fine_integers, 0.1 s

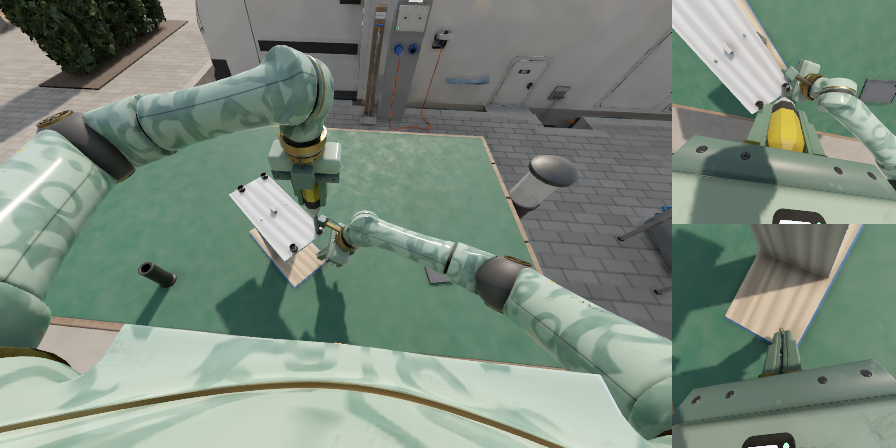R 406 79 40, 0 56 -83, 100 -5 -4, 2. L 395 81 327, 1 -1 -100, 1 -100 1, 33. Base. Head 5 57. Camera 112 7 676, 54 5 -84, 9 -100 0
40639,7918,3996,-19342,-18172,-5493,176,39506,8114,32736,31347,109,186,3269,0,0,0,943,9914

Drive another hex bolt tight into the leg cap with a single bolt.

40661,9116,3543,-18786,-18727,-5800,0,39555,8121,32492,31354,119,174,0,-5,-14,0,946,9914
